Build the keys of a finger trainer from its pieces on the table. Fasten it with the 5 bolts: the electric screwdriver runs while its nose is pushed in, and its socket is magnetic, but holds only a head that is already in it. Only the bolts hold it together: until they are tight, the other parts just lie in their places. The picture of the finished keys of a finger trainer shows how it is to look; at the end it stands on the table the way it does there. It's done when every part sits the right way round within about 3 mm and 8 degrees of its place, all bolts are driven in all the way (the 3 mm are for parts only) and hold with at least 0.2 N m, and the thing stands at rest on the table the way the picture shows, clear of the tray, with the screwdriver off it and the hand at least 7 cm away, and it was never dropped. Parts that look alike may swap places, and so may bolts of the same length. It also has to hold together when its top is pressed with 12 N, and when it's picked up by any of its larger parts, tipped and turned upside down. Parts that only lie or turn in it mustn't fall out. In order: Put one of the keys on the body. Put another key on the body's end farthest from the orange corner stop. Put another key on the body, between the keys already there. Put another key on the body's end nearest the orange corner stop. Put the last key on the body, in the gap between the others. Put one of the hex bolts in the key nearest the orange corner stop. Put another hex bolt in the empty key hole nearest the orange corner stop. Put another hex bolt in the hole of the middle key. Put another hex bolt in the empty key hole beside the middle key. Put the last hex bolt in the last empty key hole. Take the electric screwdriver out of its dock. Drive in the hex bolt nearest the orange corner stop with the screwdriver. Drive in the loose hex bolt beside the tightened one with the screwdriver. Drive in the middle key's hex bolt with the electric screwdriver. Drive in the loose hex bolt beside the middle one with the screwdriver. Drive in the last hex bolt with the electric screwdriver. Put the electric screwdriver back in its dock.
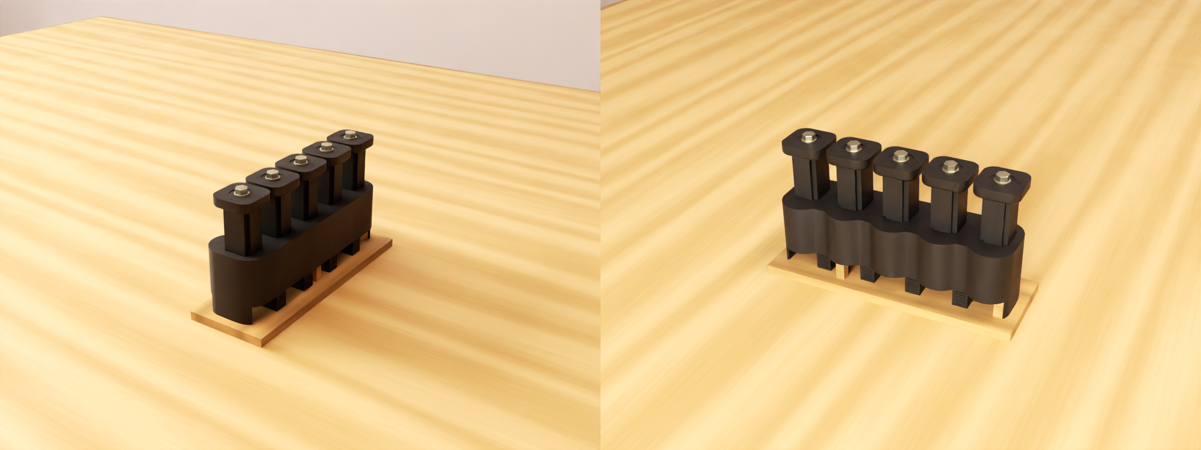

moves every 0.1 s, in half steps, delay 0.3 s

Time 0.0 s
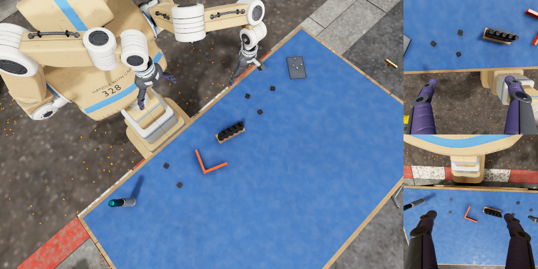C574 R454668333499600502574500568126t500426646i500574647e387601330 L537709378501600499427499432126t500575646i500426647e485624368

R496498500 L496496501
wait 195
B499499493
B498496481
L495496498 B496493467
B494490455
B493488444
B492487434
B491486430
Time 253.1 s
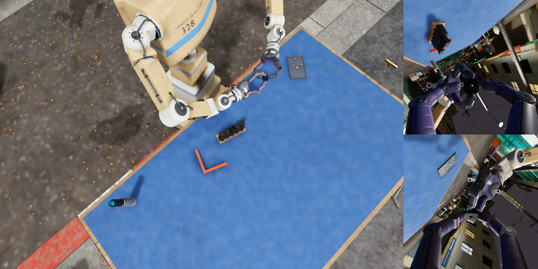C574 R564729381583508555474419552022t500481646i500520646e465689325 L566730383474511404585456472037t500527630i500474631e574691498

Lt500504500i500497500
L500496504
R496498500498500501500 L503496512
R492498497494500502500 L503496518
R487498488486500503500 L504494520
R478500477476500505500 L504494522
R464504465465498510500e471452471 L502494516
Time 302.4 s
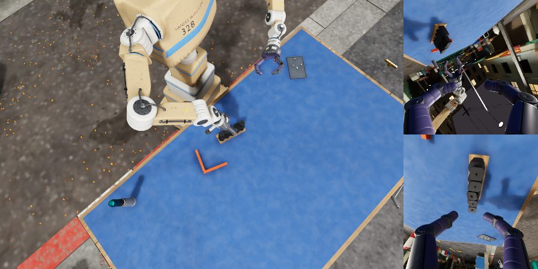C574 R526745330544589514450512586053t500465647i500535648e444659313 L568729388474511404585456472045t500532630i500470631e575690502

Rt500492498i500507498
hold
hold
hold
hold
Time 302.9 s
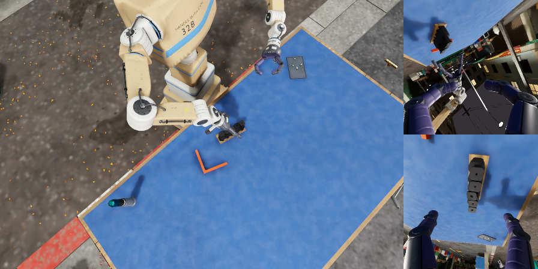C574 R526745330544589514450512586126t500428646i500573647e444659313 L568729388474511404585456472045t500532630i500470631e575690502

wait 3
Rt500504500i500497500
R496496501t500513500i500488500
R496494501501500502500
R498494501501498504500t500510499i500490499
R498494501502498506500t500507499i500490499
R498498501503496507500t500506500i500489500
R502500499504496509500t500505500i500488500
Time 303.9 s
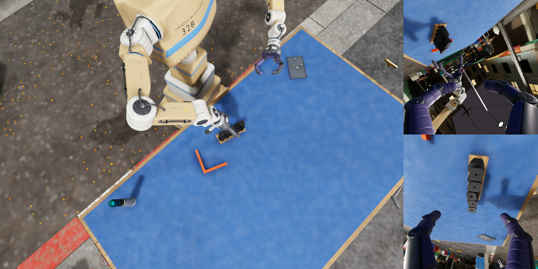C574 R526745330544589514450511586116t500433647i500566647e443659313 L568729388474511404585456472045t500532630i500470631e575690502

R504506500504496509500t500506500i500488499
R508512503502496510500t500507500i500488495
R508518503503494512500t500508500i500488489
R509520505504494511500t500508500i500487485
R509522505504496509500t500508497i500489489
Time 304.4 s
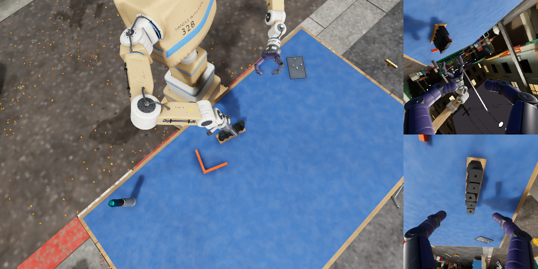C574 R526746330536591518446505584086t500445646i500548646e448658314 L568729388474511404585456472045t500532630i500470631e575690502

R508520503504496509500t500508493i500496494
R505520502503496507500t500508490i500497498
R503522503502498506500t500512487i500498499
R501522502502498506500t500511490
R501522502t500507500i500494498
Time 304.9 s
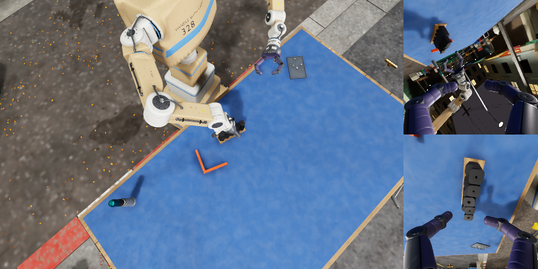C574 R528753331526594523442496582056t500458643i500530631e458660317 L568729388474511404585456472045t500532630i500470631e575690502

R499520503t500504504i500485495
R499516503500500500500t500510500i500478490
R499510503t500513493i500481490
R498506501t500502495i500507504
R498502501t500492498i500518508
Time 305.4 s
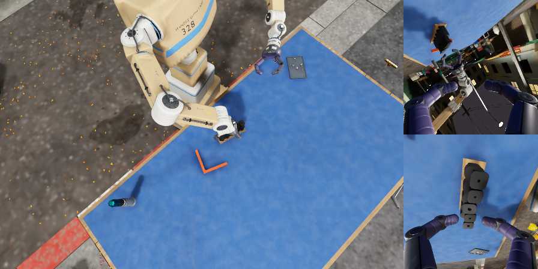C574 R529759331522594525441492581036t500471635i500524629e463664319 L568729388474511404585456472045t500532630i500470631e575690503

hold
hold
Rt500498501
hold
Rt500501500
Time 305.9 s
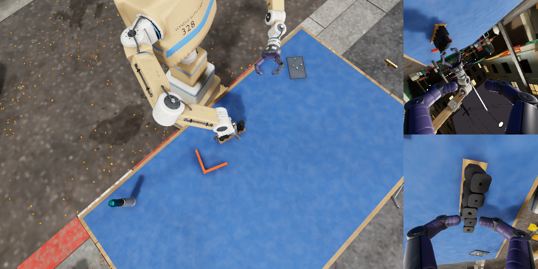C574 R529762331522594526441492580034t500473630i500524630e464666319 L568729388474511404585456472045t500532630i500470631e575690503

Rt500501499
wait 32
R499502503t500501500i500498500
R501508502502500499500t500503499i500495498
R501512502t500504499i500494498
R498512501t500504499
R498508501i500496500
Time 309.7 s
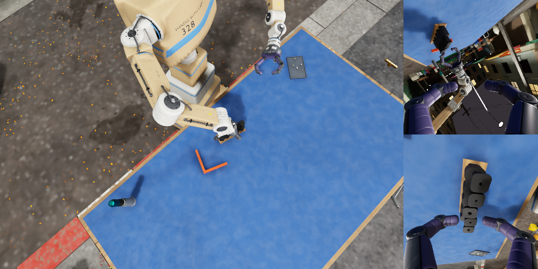C574 R529762331522594526441492581039t500472630i500528630e464666320 L568729388474511404585456472045t500532630i500470631e575690503

Rt500499501i500503502
hold
Rt500503501i500497501
Rt500505501i500496501
Rt500505500
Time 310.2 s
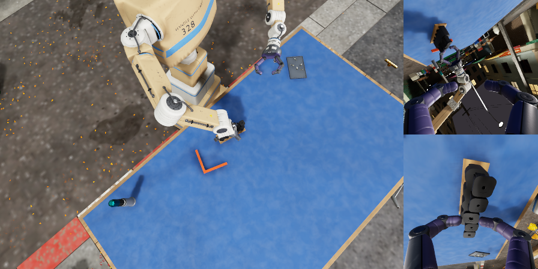C574 R530765331522594527441491580028t500476629i500521629e465668320 L568729388474511404585456472045t500532630i500470631e575690503

Rt500504500i500495500
Ri500495500
Rt500498499i500499499
Rt500500499i500496498
Rt500501498i500495497
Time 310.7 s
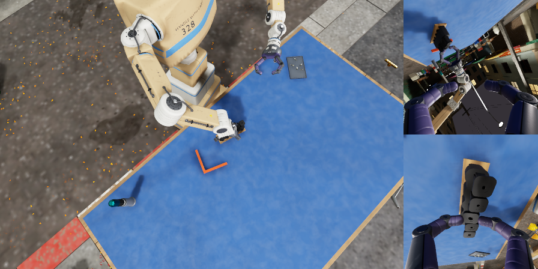C574 R530765331522594526441491580024t500480630i500520631e465668320 L568729388474511404585456472045t500532630i500470631e575690503

Rt500504499i500494498
hold
hold
Rt500504498
hold
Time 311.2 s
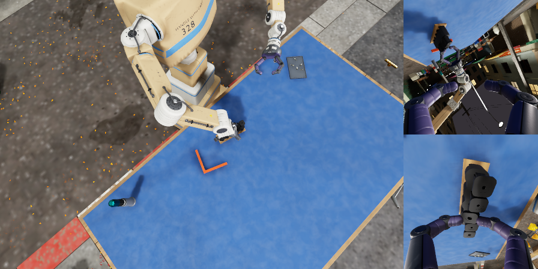C574 R530765331522594526441491580022t500479630i500517630e465668320 L568729388474511404585456472045t500532630i500470631e575690502

R499494503
R499492503
R498490501
R498488501
hold
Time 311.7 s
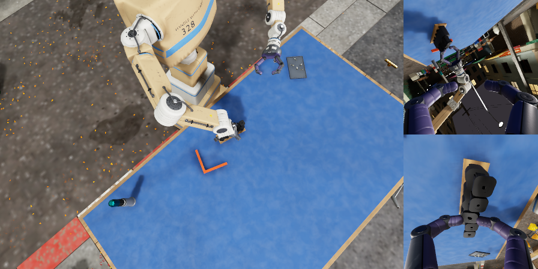C574 R530765331522594526441491580021t500479630i500517630e465668320 L568729388474511404585456472045t500532630i500470631e575690502

hold
hold
hold
hold
hold
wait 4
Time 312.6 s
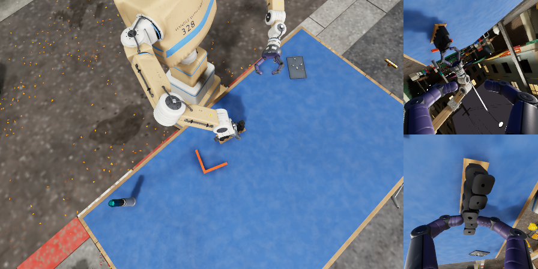C574 R530763331522594526441491580021t500480630i500518631e464667320 L568729388474511404585456472045t500532630i500470631e575690503

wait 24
Rt500504498
hold
hold
hold
R497496503499502498500
R495496504495504493500e490496496
R494496507491508488500
R492498507488510485500
R493500509487512484500
R493496509487512484500
R493496509490510485500
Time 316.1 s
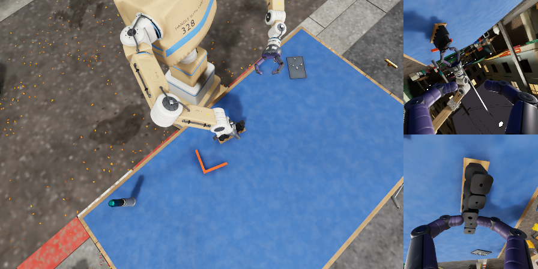C574 R529763331527594522444497582021t500480630i500518631e461666318 L568729388474511404585456471045t500532630i500470631e575689502

R496496506494506490500
hold
hold
hold
hold
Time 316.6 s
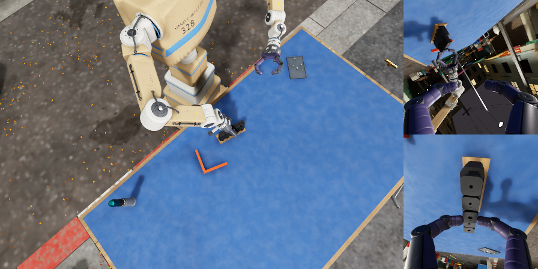C574 R528763332540591510452512587021t500480630i500518631e453668315 L568729388474511404585456472045t500532630i500470631e575690502

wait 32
Rt500503499
R499498503500502504500i500495498
R499500503500502506500
R499500503i500496498
R499500503
R499500503
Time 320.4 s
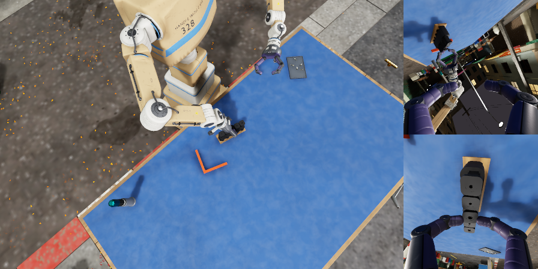C574 R528763332540591510452512587021t500480630i500517631e453668316 L568729388474511404585456472045t500532630i500470631e575690502

R499500503
R498500501
R498500501
R497500503
R499496503t500502499
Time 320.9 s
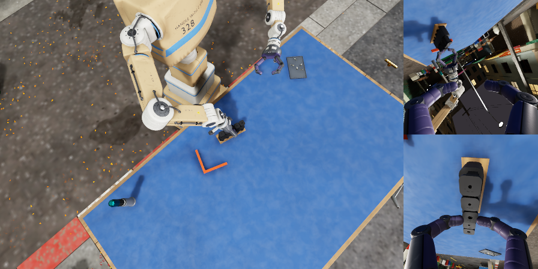C574 R528764332538592510452511587021t500480630i500518631e454668316 L568729388474511404585456472045t500532630i500470631e575690502

hold
hold
hold
hold
hold
